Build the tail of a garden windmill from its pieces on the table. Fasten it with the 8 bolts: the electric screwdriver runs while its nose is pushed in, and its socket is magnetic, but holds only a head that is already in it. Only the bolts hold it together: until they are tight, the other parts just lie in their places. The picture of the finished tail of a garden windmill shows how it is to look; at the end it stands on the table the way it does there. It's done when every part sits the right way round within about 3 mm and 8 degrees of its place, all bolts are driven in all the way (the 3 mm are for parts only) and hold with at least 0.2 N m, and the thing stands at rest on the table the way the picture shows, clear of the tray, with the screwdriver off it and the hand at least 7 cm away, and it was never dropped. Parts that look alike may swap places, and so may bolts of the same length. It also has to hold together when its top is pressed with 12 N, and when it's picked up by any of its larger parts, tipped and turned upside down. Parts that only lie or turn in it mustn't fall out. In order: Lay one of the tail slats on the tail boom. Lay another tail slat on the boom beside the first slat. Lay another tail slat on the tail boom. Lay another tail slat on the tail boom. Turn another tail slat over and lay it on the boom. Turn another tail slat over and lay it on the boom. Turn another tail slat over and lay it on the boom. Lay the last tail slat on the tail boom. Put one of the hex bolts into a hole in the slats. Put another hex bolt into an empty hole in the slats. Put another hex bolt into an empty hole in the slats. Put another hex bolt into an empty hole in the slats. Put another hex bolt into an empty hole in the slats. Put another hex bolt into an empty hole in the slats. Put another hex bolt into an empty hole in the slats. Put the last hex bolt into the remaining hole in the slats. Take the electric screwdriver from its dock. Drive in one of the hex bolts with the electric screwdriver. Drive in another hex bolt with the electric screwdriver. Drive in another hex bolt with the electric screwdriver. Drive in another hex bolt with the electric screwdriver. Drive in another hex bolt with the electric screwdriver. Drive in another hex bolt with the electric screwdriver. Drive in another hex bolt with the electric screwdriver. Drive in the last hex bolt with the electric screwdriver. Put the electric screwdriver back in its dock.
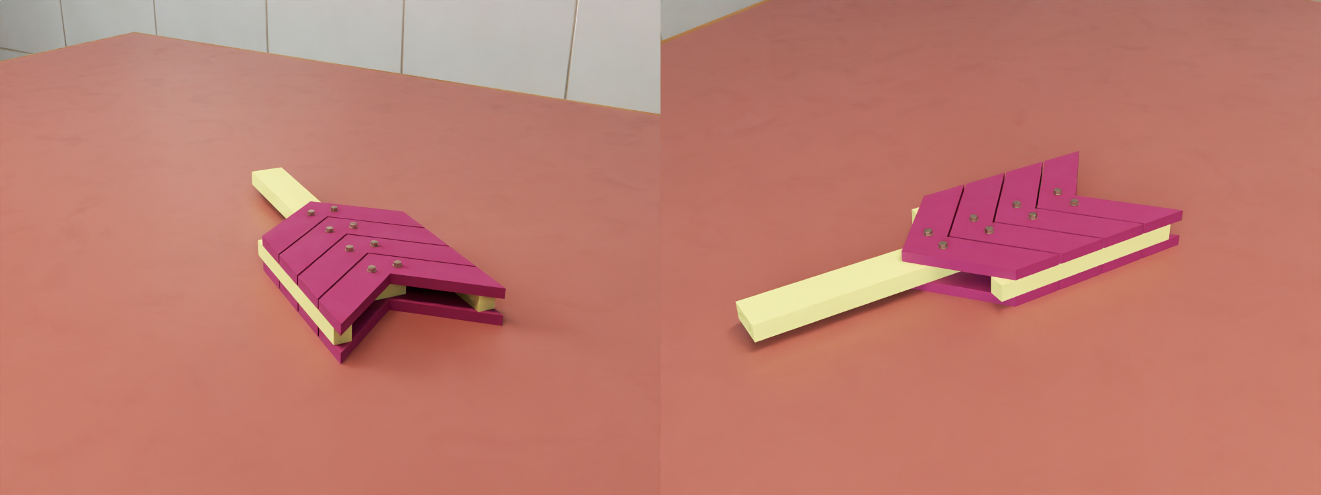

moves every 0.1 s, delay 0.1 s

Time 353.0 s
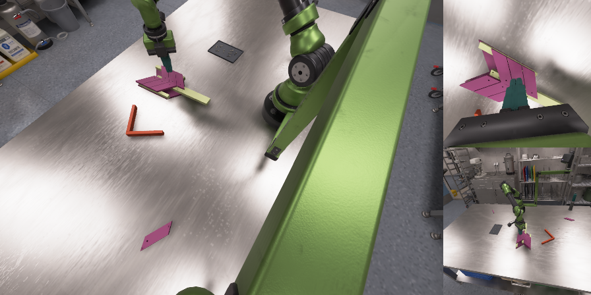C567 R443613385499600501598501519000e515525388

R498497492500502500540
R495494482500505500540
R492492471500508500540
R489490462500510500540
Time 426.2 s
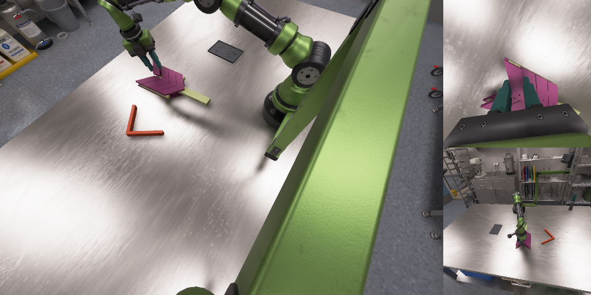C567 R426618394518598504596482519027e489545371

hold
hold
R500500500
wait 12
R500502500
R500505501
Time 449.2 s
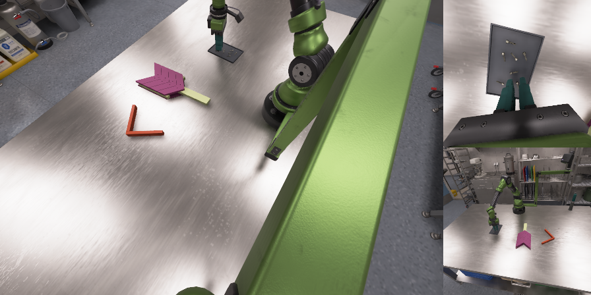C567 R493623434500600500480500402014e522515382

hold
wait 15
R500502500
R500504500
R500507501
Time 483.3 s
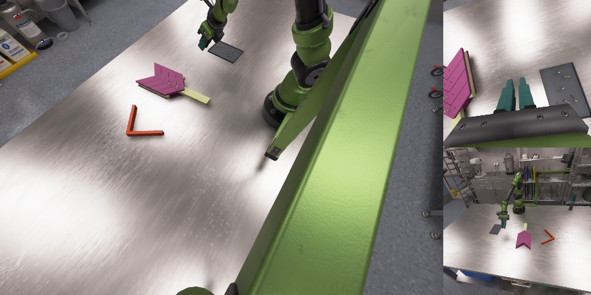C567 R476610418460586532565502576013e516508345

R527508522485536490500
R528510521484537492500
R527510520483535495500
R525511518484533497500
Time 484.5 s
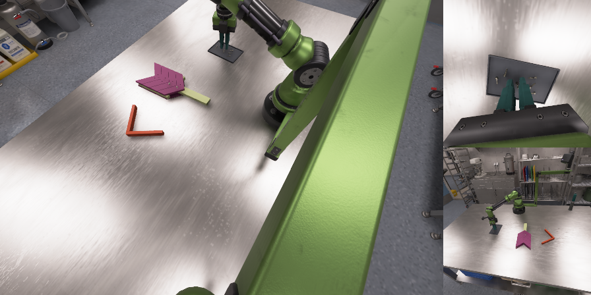C567 R499624436500600500598500479013e491536364

hold
hold
hold
hold
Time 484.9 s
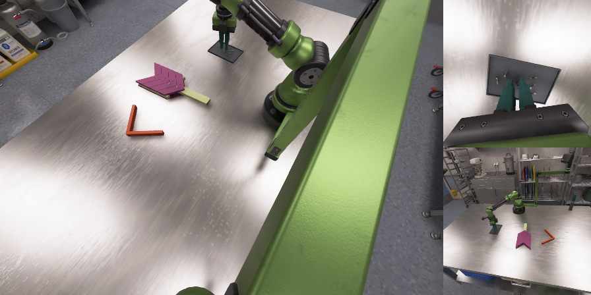C567 R498624436500600500598500480013e491537364

hold
hold
hold
hold
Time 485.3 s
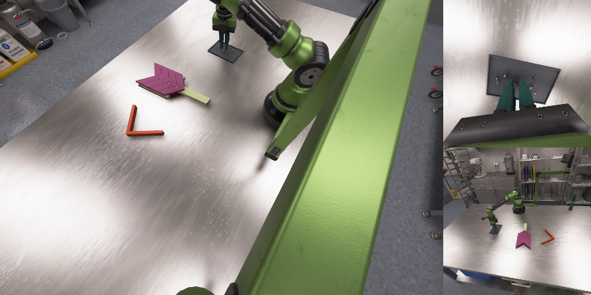C567 R498624436500600500598500480013e491536364

hold
hold
hold
hold
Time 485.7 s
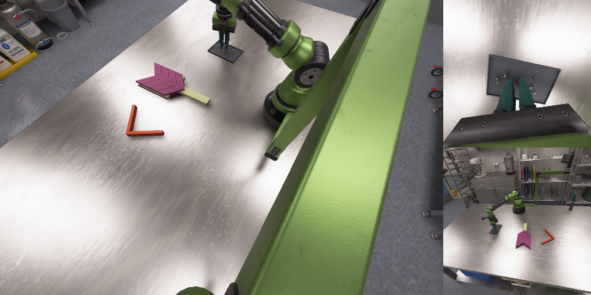C567 R498624436500600500598500480013e491536364

hold
hold
hold
hold
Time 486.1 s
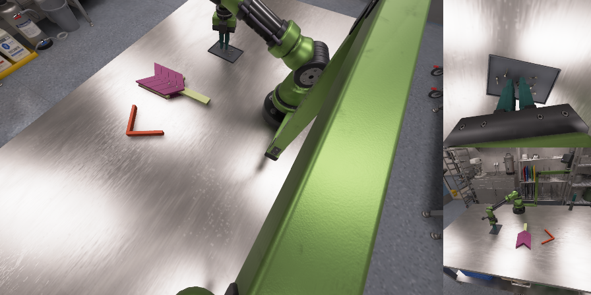C567 R498624436500600500598500480013e491536364

hold
hold
R500501500
R500503500
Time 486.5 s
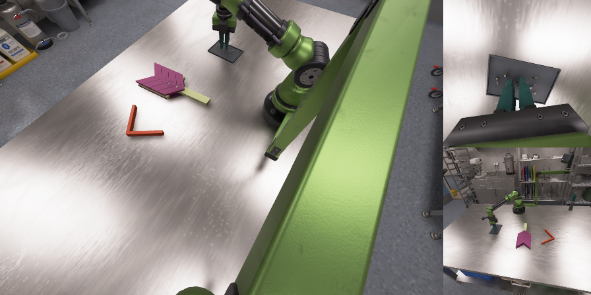C567 R498624436500600500598500480013e491536364

R501506500
R501509500
R500508500
R499505500500499500495
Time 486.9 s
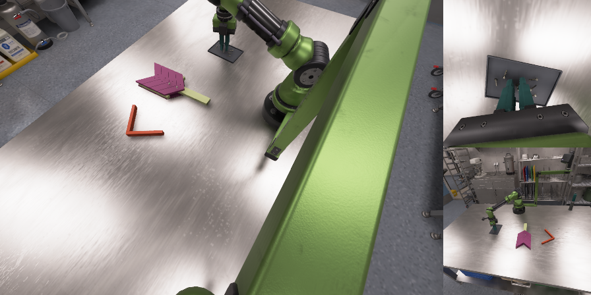C567 R499626436500600500598500480013e491538364

R500502500
R500501500500500500495
R501501500500500500497
hold
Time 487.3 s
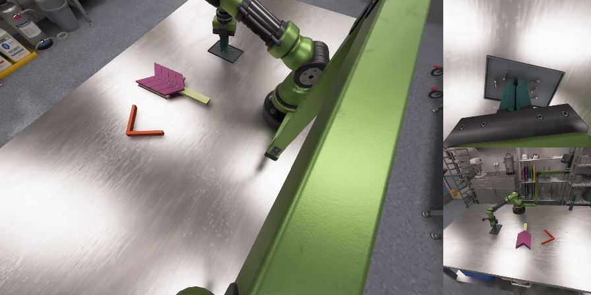C567 R498627436500600500598500480007e490538365

hold
hold
hold
hold
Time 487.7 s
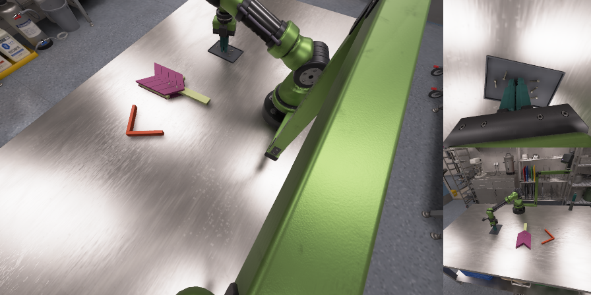C567 R498627436500600500598500480006e490538365

hold
hold
hold
hold
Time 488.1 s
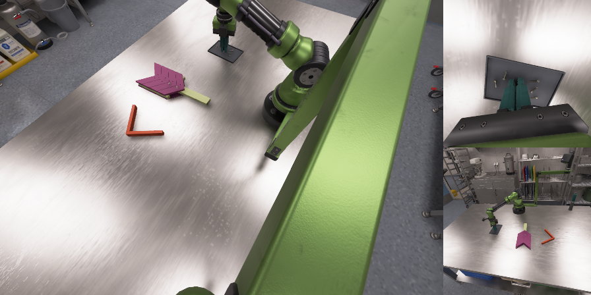C567 R498627436500600500598500480006e490538365

hold
hold
hold
hold
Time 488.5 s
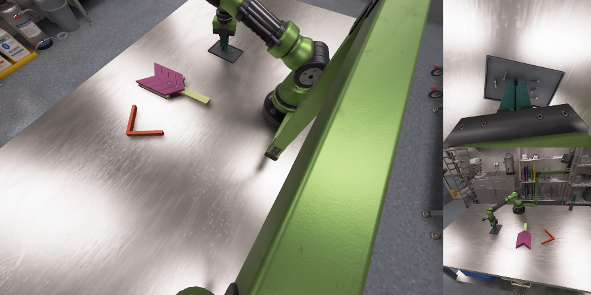C567 R498627436500600500598500480006e490538365

hold
hold
hold
R500500500
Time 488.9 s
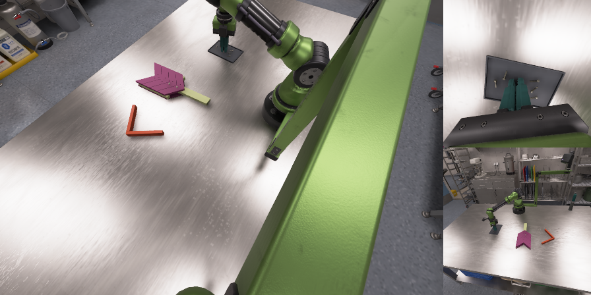C567 R498627436500600500598500480006e490538365

R500498500
R499493500501499500500
R497485499502497500500
R492480498504491500500
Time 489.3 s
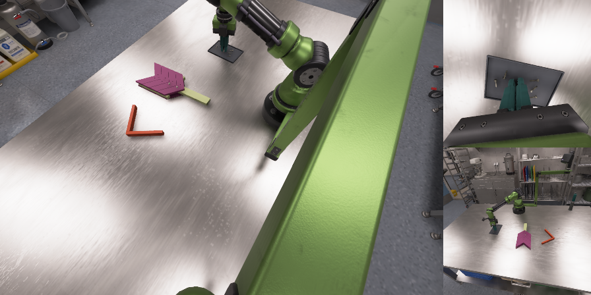C567 R498626436500600501598500481006e491537364

R484477496508483500500
R477478494513475500500
R470481491516469501500
R466485489518465503500
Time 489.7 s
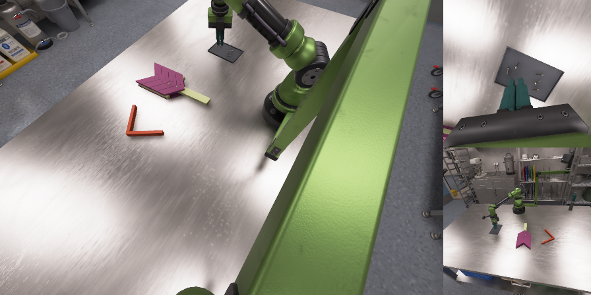C567 R492617434498599512600501504006e492531355

R463487487518464506500
R463489486516464508500
R463491484515464510500
R464493483513465511500e540466519
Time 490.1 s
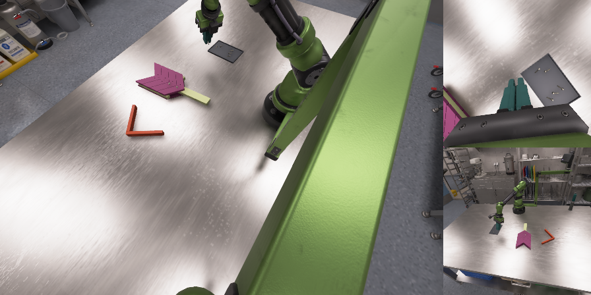C567 R477611429478592531584502555006e501520344

R467494483511468512500e541471532
R469494483509469512500e532482532
R468494480507468514500
R465494477506466516500
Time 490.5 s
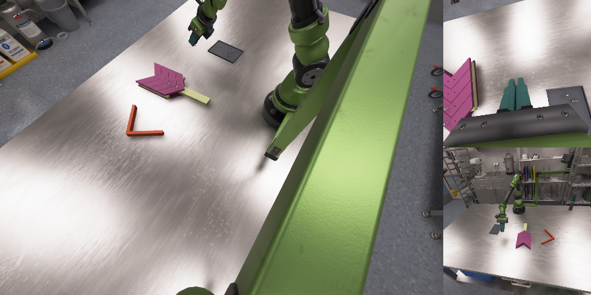C567 R462609421447580528548501588006e516508354

R463495474505465518500
R463495472503463519500
R465497469500462519500
R468499467497463519500
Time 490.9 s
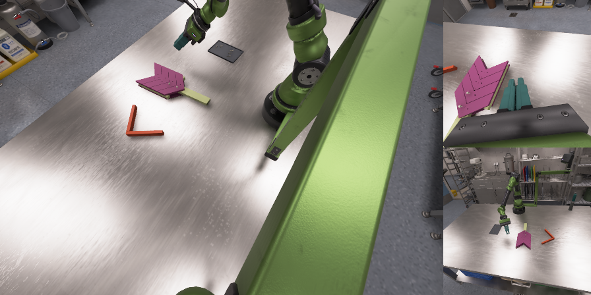C567 R447606410422562499499501600006e514512364

R470500466494463518500
R472502465491462517500
R475505465489463515500
R478507466488465513500
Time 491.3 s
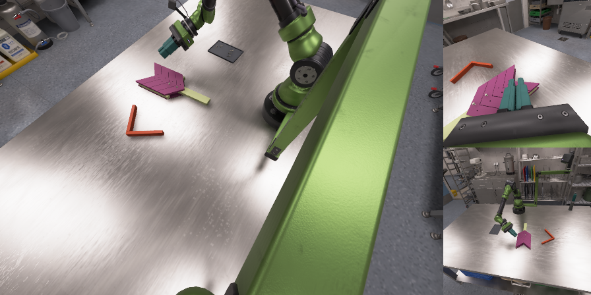C567 R434605396422538451447500585006e506526379

R483510470489470511500
R488514478491477508500
R492515486494485505500
R496514494497493502500
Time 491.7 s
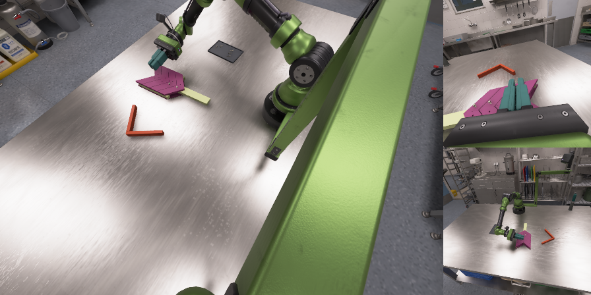C567 R426609383447517417415500553006e499549390

R498511498
R499507500
R500504500
hold
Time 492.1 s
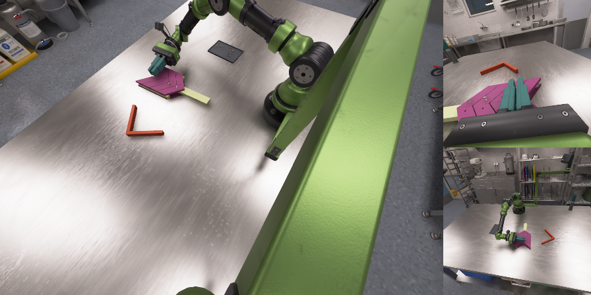C567 R425614382453514413412500548006e497556392

hold
hold
hold
hold
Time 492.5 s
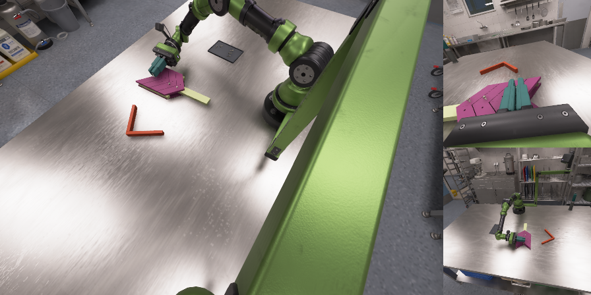C567 R425614382452514413412500548006e497557392

hold
hold
hold
hold
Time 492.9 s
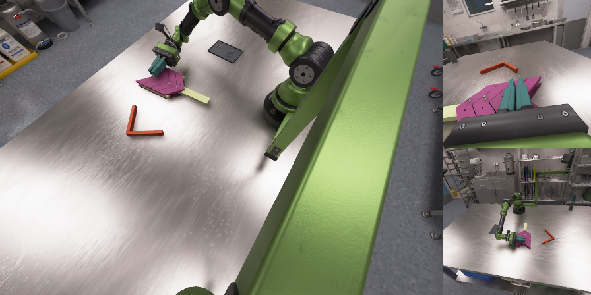C567 R425614382452514413412500548006e497556392

hold
hold
hold
hold
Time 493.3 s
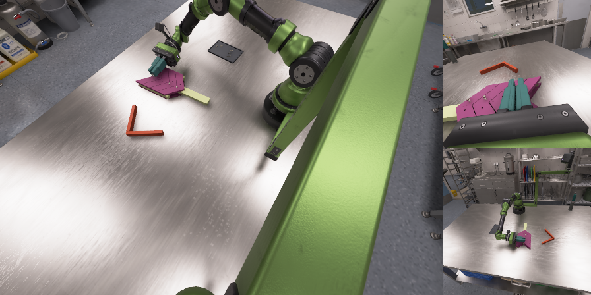C567 R425614382452514413412500548006e497556392

hold
hold
hold
hold
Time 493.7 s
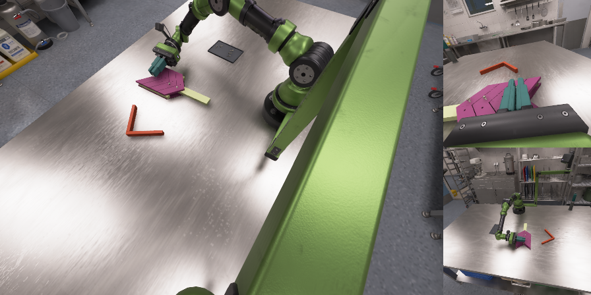C567 R425614382452514413412500548006e497556392

R499501500500501501500
R499503500
R500503500501501501500
R500502500
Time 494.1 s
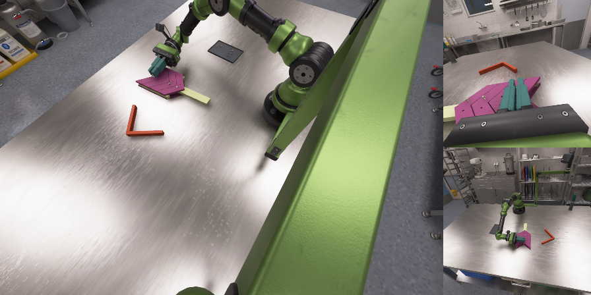C567 R425615382451513414413499549006e497557392

R500502500
R500503500
hold
hold
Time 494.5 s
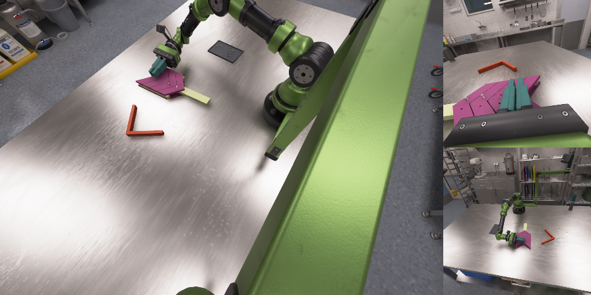C567 R425616382451514414413498549006e497557392

hold
hold
Re503500504
hold
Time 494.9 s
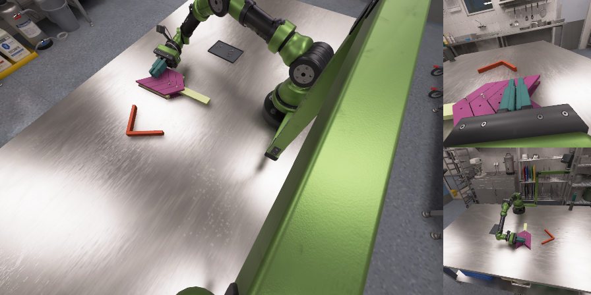C567 R425616382451514414413498549006e497557392

hold
hold
hold
hold
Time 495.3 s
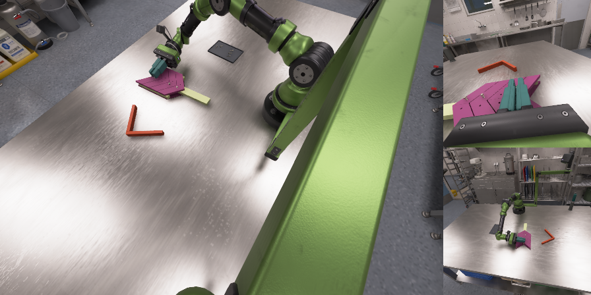C567 R425616382451514414413498549006e498557393

hold
hold
hold
hold
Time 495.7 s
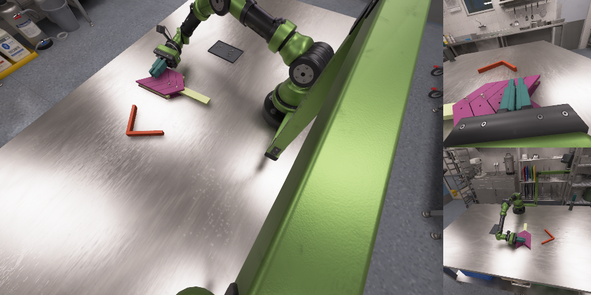C567 R425616382451514414413498549006e498557393

hold
hold
hold
hold
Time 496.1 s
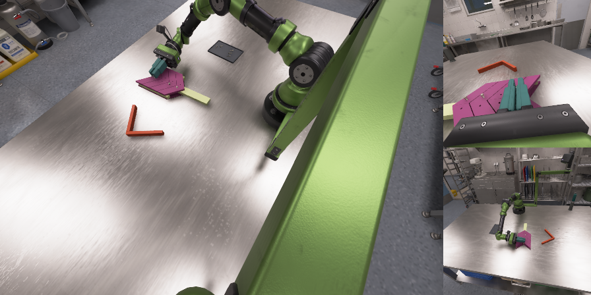C567 R425616382451514414413498549006e498557393

hold
hold
hold
hold
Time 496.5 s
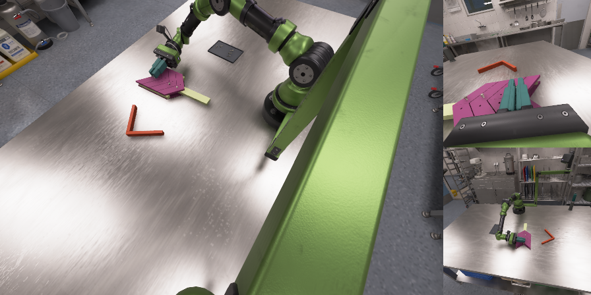C567 R425616382451514414413498549006e498557393

hold
hold
hold
hold
